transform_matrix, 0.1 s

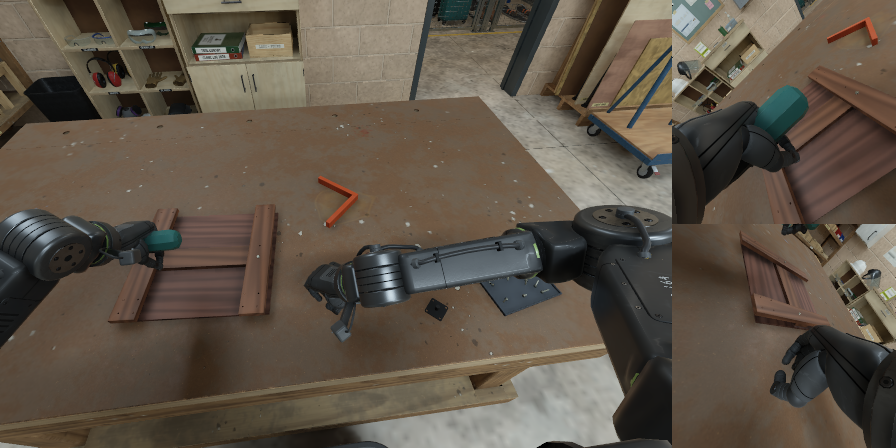R 393 -20 63, -1 -1 -100, 73 68 -2, 4, tips 15 28 91, 15 52 92, 5 36 62, -8 34 55, -18 33 50. L 490 278 126, 0 -8 -100, -99 12 -1, 0, tips 14 -25 105, 17 -31 98, 5 -36 69, -8 -32 66, -20 -31 65. Base. Camera 131 -8 595, 65 -8 -76, -12 -99 0
right matrix: -0.684 0.729 -0.013 0.393 0.729 0.684 -0.008 -0.020 0.003 -0.015 -1.000 0.063; gripper: 0.004; thumb: 0.015 0.028 0.091; index: 0.015 0.052 0.092; middle: 0.005 0.036 0.062; ring: -0.008 0.034 0.055; little: -0.018 0.033 0.050
left matrix: -0.117 -0.993 0.000 0.490 -0.990 0.117 -0.082 0.278 0.082 -0.010 -0.997 0.126; gripper: 0.000; thumb: 0.014 -0.025 0.105; index: 0.017 -0.031 0.098; middle: 0.005 -0.036 0.069; ring: -0.008 -0.032 0.066; little: -0.020 -0.031 0.065
base: 0.000 0.000 0.000

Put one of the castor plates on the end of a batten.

right matrix: -0.684 0.729 -0.014 0.393 0.729 0.684 -0.007 -0.020 0.004 -0.015 -1.000 0.063; gripper: 0.006; thumb: 0.015 0.024 0.094; index: 0.014 0.056 0.096; ring: -0.008 0.034 0.056
left matrix: -0.118 -0.993 -0.002 0.490 -0.990 0.118 -0.082 0.278 0.081 -0.007 -0.997 0.127; thumb: 0.017 -0.046 0.099; index: 0.019 -0.016 0.088; middle: 0.005 -0.037 0.062; ring: -0.009 -0.034 0.055; little: -0.018 -0.033 0.050
